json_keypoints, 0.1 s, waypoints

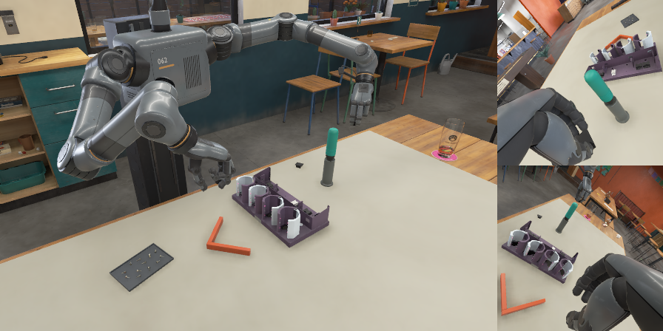R 540 -260 293, 0 0 -100, 34 94 1, 23, tips 17 27 123, 25 66 125, 6 66 125, -13 40 67. L 561 448 225, 0 0 -100, -45 89 0, 18, tips 18 -31 124, 25 -66 125, 6 -66 125, -13 -42 58. Base. Camera 1042 -695 731, -57 64 -51, 75 66 -1
{"right": {"points": [539.8, -260.9, 413.4, 532.7, -280.5, 293.3, 547.5, -240.1, 293.5], "thumb": [17.3, 26.7, 123.4], "index": [25.3, 66.4, 124.6], "middle": [5.6, 66.1, 124.5], "ring": [-13.1, 40.4, 67.0]}, "left": {"points": [561.8, 448.0, 344.9, 552.8, 465.1, 225.0, 569.8, 431.5, 224.9], "thumb": [17.7, -31.4, 123.6], "index": [25.2, -65.5, 124.5], "middle": [5.6, -65.5, 124.8], "ring": [-13.5, -42.4, 57.8]}, "base": [0.0, 0.0, 0.000]}

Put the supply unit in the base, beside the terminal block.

{"right": {"points": [541.1, -261.1, 413.4, 533.1, -281.2, 293.3, 548.3, -240.2, 293.4], "thumb": [17.2, 26.9, 123.4], "index": [24.9, 66.9, 125.0], "middle": [5.6, 66.2, 124.5], "ring": [-13.3, 41.0, 66.7]}, "left": {"points": [578.6, 428.9, 348.7, 572.6, 439.2, 228.8, 585.5, 420.0, 228.7], "thumb": [18.5, -37.4, 122.3], "index": [25.4, -63.5, 123.5], "middle": [5.6, -62.2, 123.7], "ring": [-13.3, -41.9, 58.1]}}
